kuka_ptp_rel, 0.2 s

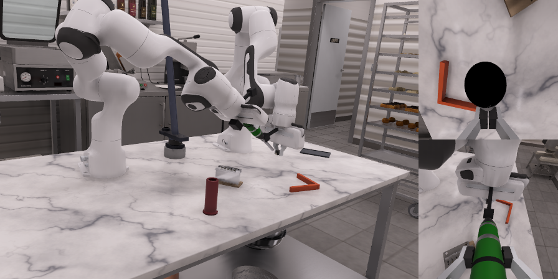R joints 125 -48 -93 146 0 7 -76, 467 -3 1007, 0 79 -61, 99 7 9, 35. L joints 66 8 -40 148 16 26 -78, 466 176 882, 0 -3 -100, -100 0 0, 2. Camera 1328 -910 1257, -74 62 -25, 63 77 6

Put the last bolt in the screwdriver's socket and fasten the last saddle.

R: PTP_REL {A1 0.12, A2 0.58, A3 0.25, A4 -0.02, A5 2.52, A6 0.02, A7 3.70}
R: GRIP(0.3)
L: PTP_REL {A1 0.80, A2 -0.74, A3 -0.20, A4 -0.55, A5 -1.58, A6 0.98, A7 2.08}
L: GRIP(0.2)
